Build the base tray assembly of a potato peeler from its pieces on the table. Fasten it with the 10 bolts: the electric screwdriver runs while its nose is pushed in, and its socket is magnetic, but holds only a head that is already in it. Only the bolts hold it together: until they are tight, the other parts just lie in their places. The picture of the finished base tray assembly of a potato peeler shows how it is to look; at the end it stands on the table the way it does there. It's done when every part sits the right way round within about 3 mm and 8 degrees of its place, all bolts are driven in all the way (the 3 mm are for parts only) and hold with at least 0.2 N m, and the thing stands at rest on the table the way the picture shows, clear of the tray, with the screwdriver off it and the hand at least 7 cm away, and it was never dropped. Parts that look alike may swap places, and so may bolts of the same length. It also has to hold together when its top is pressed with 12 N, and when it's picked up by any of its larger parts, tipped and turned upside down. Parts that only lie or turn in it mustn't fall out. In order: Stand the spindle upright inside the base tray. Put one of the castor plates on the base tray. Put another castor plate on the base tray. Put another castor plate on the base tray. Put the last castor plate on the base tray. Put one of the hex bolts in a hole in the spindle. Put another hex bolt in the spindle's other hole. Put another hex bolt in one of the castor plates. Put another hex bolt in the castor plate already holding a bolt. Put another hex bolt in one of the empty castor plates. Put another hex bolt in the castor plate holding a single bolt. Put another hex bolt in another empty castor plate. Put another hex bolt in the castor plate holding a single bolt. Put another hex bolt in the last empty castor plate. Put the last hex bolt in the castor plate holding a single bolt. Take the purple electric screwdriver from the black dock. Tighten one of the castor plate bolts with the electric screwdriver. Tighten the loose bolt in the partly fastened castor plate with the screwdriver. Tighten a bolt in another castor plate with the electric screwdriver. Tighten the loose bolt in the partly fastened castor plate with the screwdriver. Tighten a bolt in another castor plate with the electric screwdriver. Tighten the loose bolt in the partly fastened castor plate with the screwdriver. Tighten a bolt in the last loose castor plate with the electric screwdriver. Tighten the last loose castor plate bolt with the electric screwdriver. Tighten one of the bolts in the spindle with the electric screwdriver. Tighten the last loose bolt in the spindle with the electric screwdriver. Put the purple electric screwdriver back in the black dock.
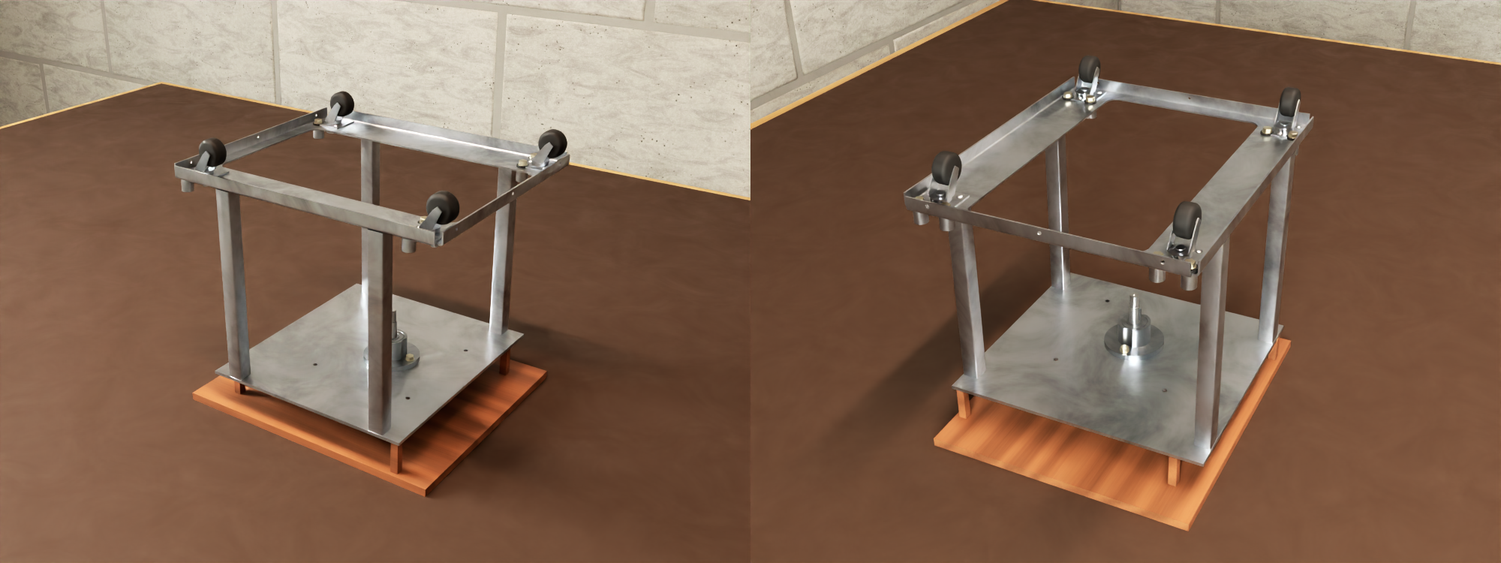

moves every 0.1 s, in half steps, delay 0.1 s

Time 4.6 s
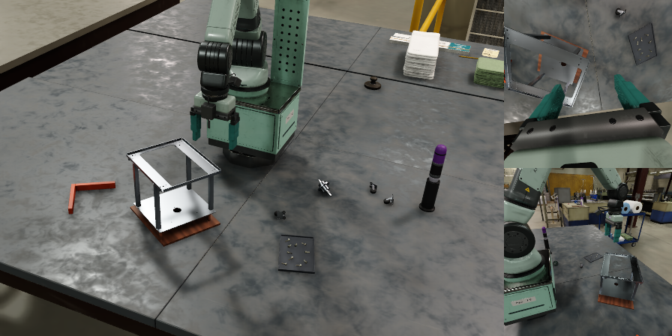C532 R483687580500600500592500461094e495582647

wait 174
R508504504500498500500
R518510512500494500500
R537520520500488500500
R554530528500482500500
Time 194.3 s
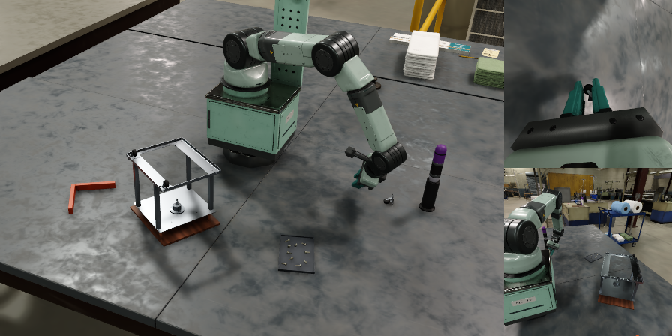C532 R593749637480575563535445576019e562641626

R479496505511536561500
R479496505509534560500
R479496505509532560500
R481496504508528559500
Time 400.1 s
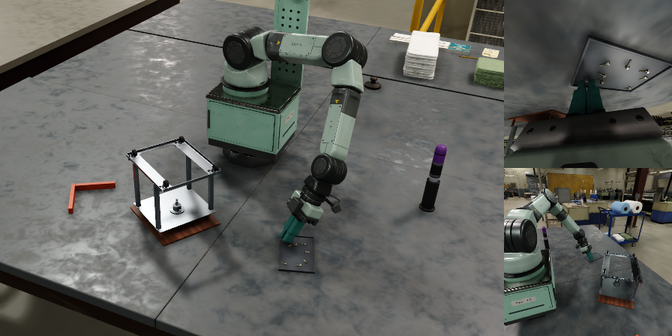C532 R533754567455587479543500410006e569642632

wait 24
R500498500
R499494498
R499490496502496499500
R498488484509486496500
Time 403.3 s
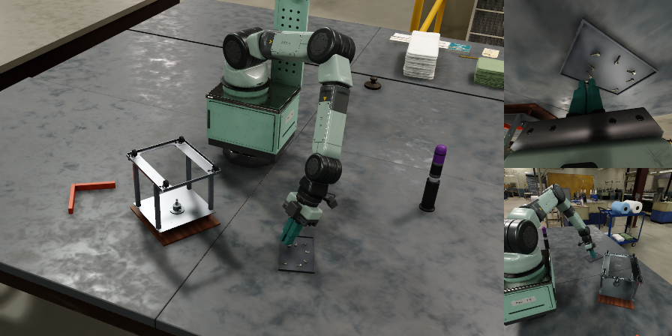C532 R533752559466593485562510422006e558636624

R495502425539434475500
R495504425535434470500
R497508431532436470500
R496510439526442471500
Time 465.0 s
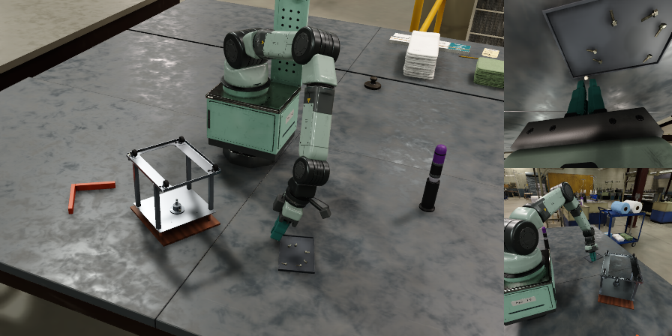C532 R526753569461592503492500400009e547633617

R502494499502500540500
R502498499501500529500
R500500500502500516500
R500500500500500507500
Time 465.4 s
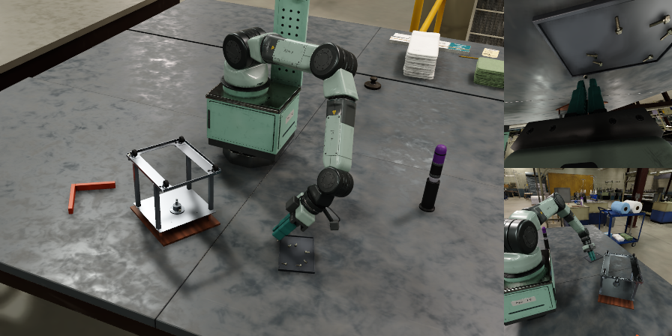C532 R527752569438578504492499400009e561646623

hold
hold
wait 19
R503502500503500500500
R503506500
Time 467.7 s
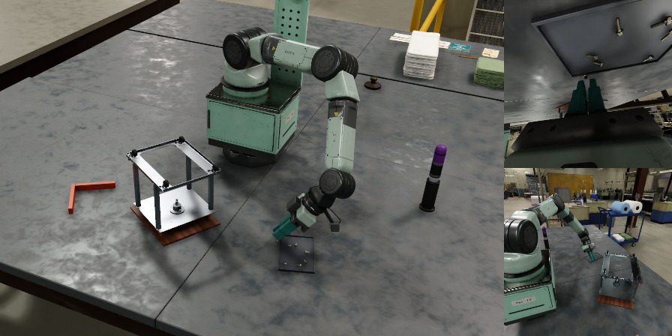C532 R527752569437577504492499400009e562648624

hold
hold
R500502500
hold
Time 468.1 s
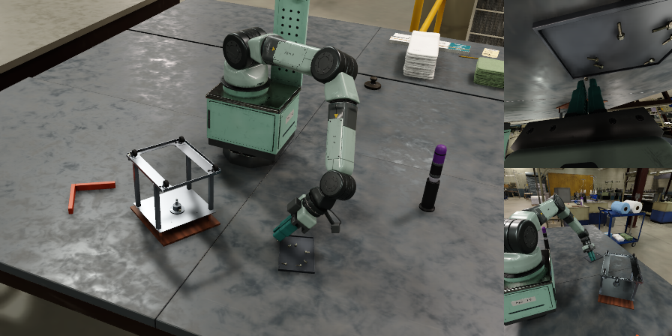C532 R527752569437577505492500400009e562649623

R500504500
hold
R500502500
R500500500500500500497
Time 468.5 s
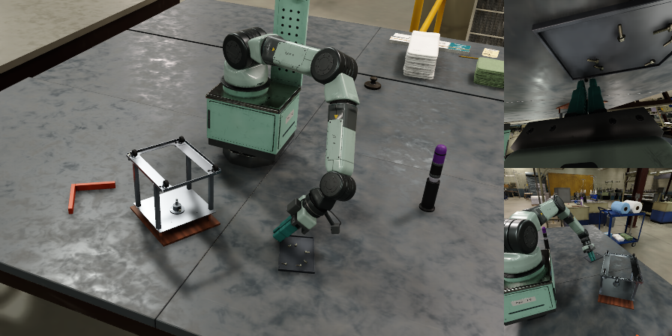C532 R527753569437577505492500400009e562650623

hold
hold
hold
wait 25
R500496500
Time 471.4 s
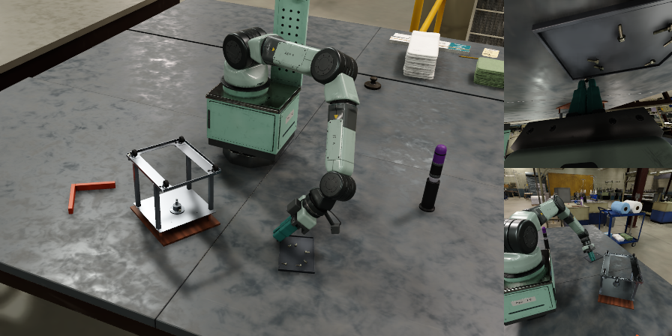C532 R527753569437577505492500400006e562650623

R500490500
R495476503500500497500
R487460507498502494500
R476444507495506489500
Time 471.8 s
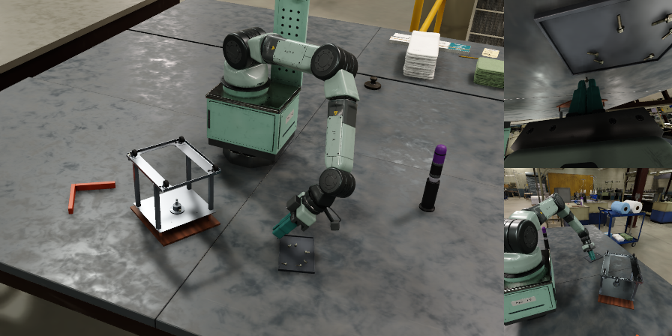C532 R526749569438578505492501400006e562647623

R467432512494508485500
R457422516492510481500
R452420519493510480500
R445416520492512479500e432390514
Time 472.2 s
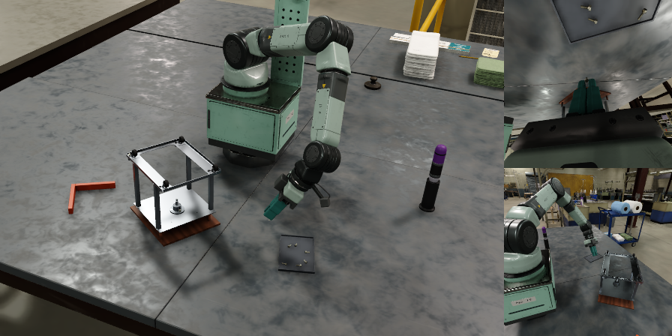C532 R520737571446584504487497401006e557629625

R448418520493512480500
R447416518493512480500
R450418519494512477500
R448420520494512477500
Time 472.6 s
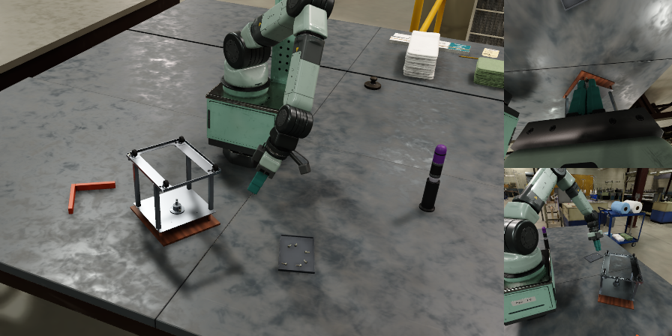C532 R508717576462592503477494403006e542607630

R446424521496512478500
R439430521495514476500
R433442523496516474500
R424458528496518474500
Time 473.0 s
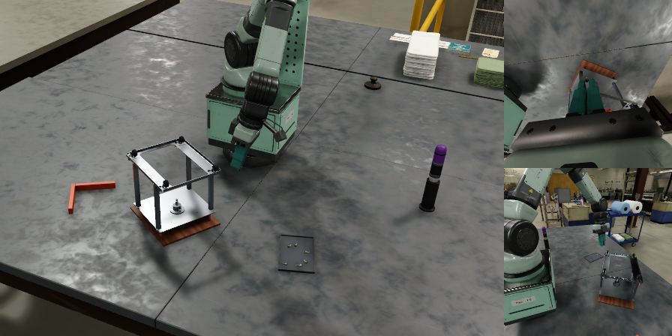C532 R496702581479598502467494406006e525591638

R419474531496520474500
R413486533496522478500
R406494533497522482500
R404500534500522490500
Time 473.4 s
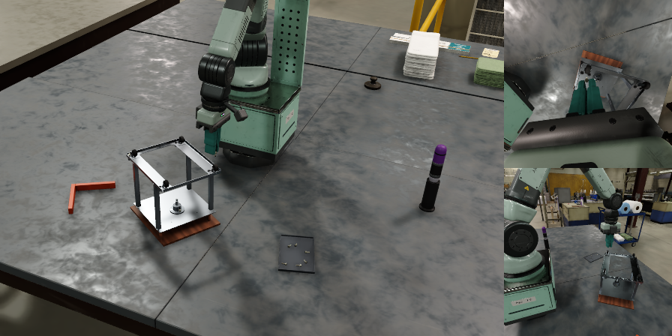C532 R481697586495600501454498411006e507585643

R401500534499524496500
R401500534499524498500
R402500535500524500500
R402500535501524502500
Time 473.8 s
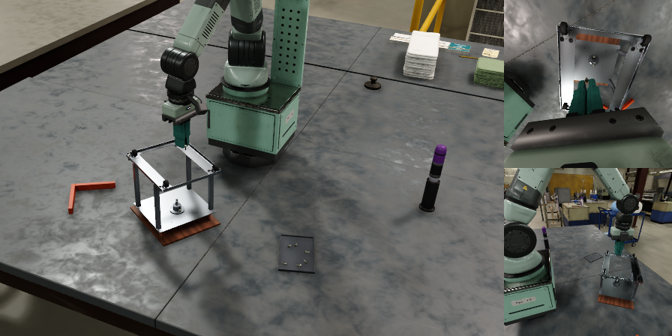C532 R458697595500600500438500421006e496584643

R404502534501524502500
R402508535500522500500
R407512535500522500500
R416518531500520500500
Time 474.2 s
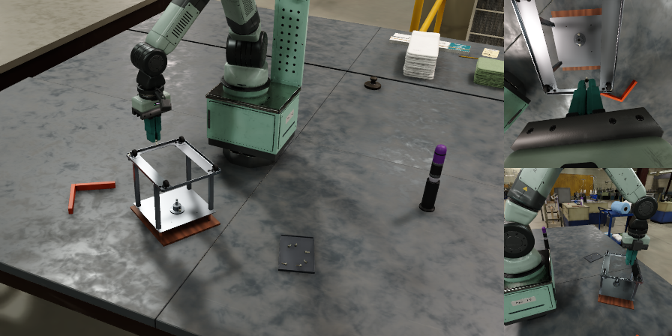C532 R437698602500600500426501433006e487587642

R433526523498516501500
R456532517498510501500
R474534509501506502500
R488528504
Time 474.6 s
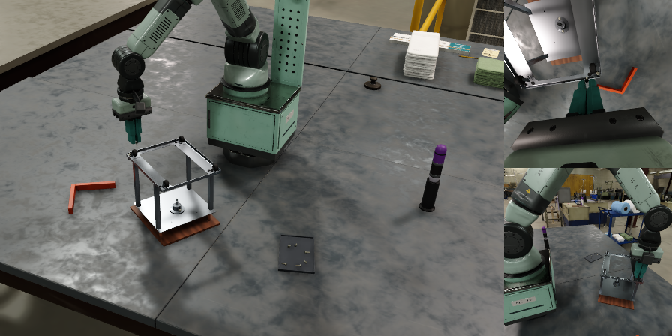C532 R425704607500600500419500441006e478591639

R497518502
R500510500
hold
hold
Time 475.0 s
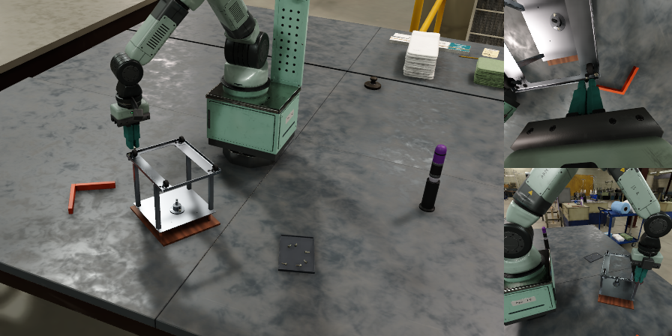C532 R424707607500600501419500442006e476593637

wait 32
R500504500
R498508501498500501500
R498510501
R500506500
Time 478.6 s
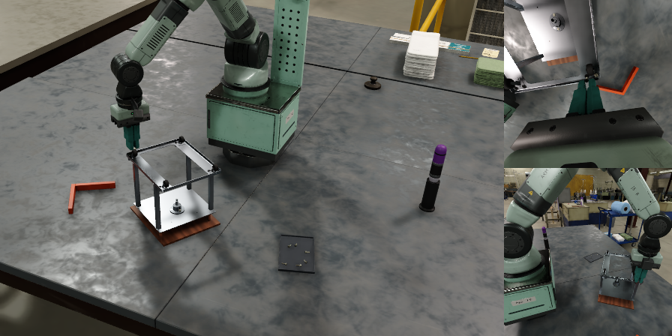C532 R424708607499600500419500442006e476594637

hold
R500502500
hold
R500502500
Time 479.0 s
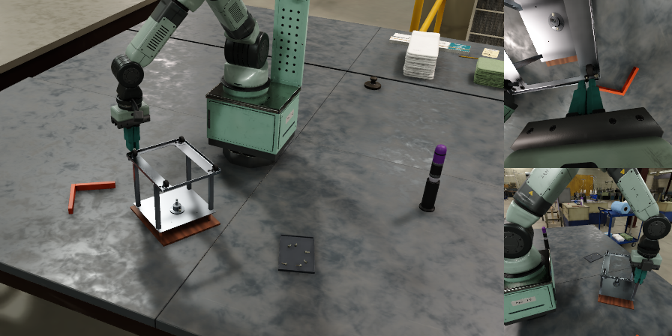C532 R424709607499600500419499442006e476594636

R500502500
R500502500
R500502500
hold
R500504500
hold
R500506500
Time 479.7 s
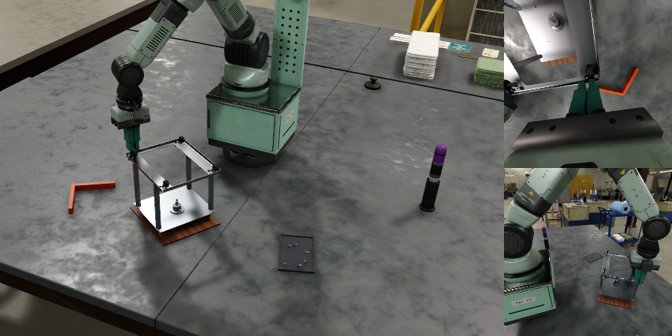C532 R424709607499600500419499442006e476594636

hold
hold
hold
hold
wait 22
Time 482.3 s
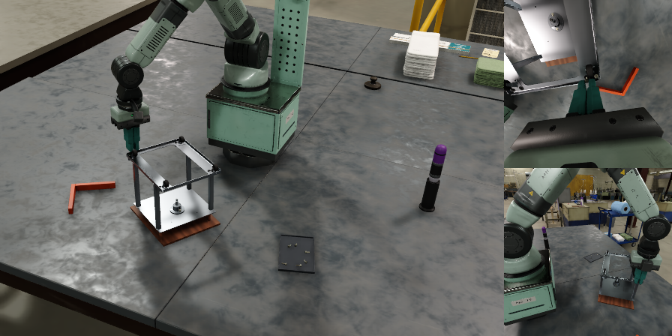C532 R424709607499600500419499442006e476594636

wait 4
R500502500
R500500500
R502498499
hold
R500500500
R500502500
hold
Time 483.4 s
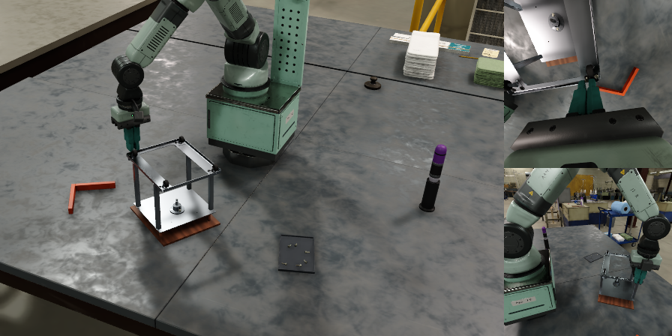C532 R424709607499600500419499442006e476594636

R500502500
R500502500
R500504500
hold
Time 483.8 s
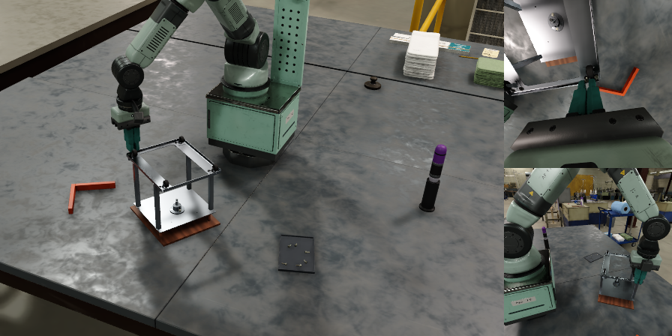C532 R424709607499600500419499442006e476594636

R500502500
hold
hold
hold
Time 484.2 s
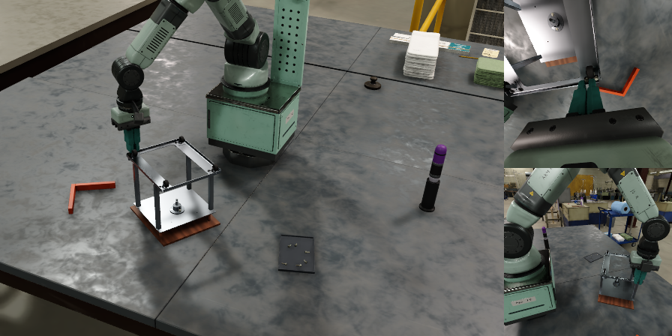C532 R424710607499600500419499442006e476595636

hold
hold
hold
hold
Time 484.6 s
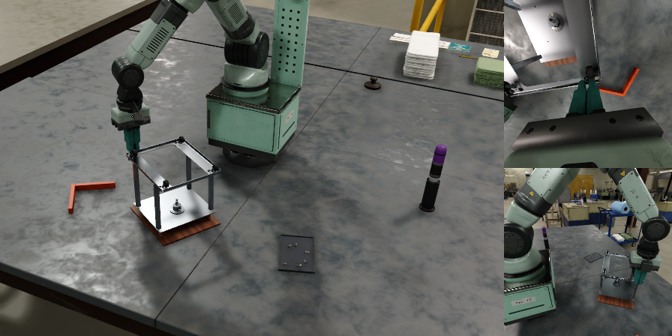C532 R424710607499600500419499442006e476595636

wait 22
R500500500500500500504
hold
hold
hold
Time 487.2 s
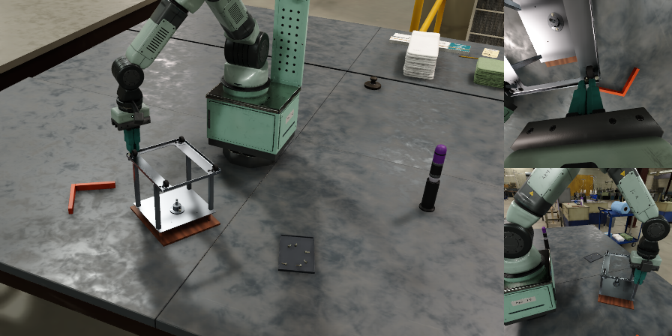C532 R424710607499600500419499442006e476595636

hold
hold
hold
hold
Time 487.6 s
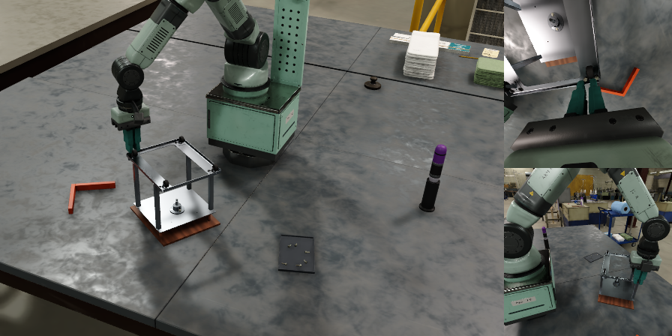C532 R424710607499600500419499442010e476595636

hold
hold
hold
hold
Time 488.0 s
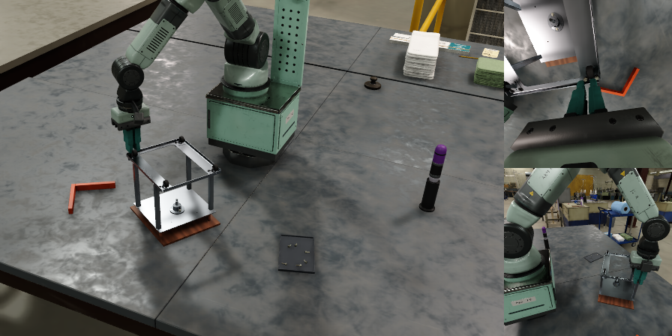C532 R424710607499600500419499442010e476595636

hold
hold
hold
hold
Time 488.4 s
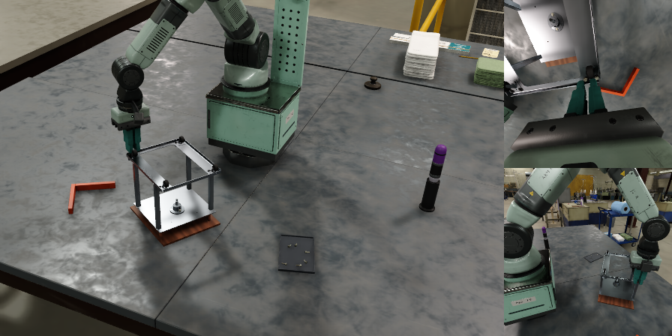C532 R424710607499600500419499442010e476595636

hold
hold
hold
hold
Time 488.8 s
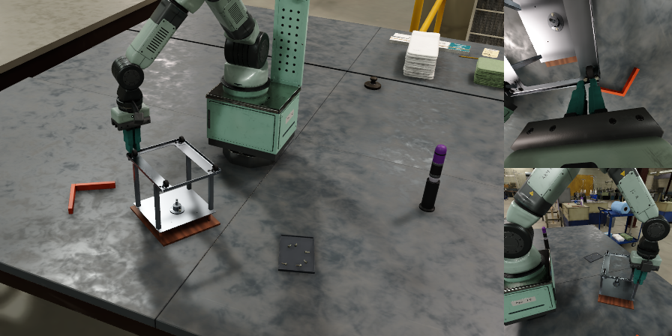C532 R424710607499600500419499442010e476595636

hold
hold
hold
hold
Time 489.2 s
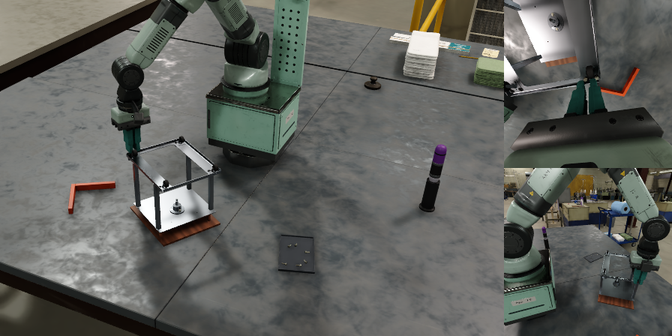C532 R424710607499600500419499442010e476595636

hold
hold
R500492500
R500480500
R500480500
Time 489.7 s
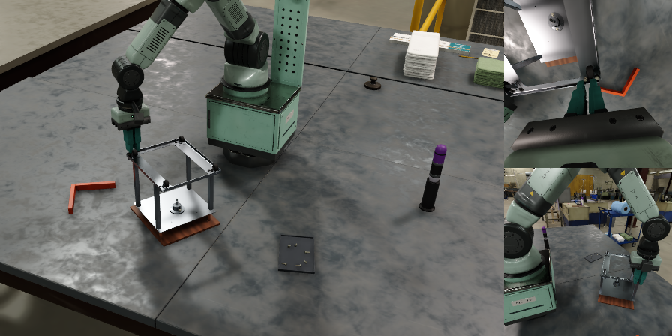C532 R424709607499600500419499442010e476594636

R500490500
hold
hold
hold
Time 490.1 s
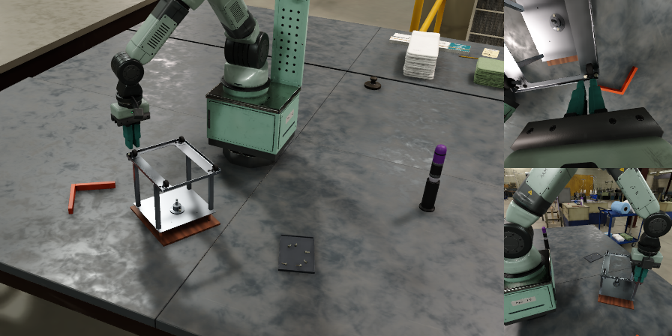C532 R424707607499600500419499442010e477593637

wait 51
R502492499
R506484498499496498500
R517474493500482497500
R533470488502466496500
R555472478500446493500
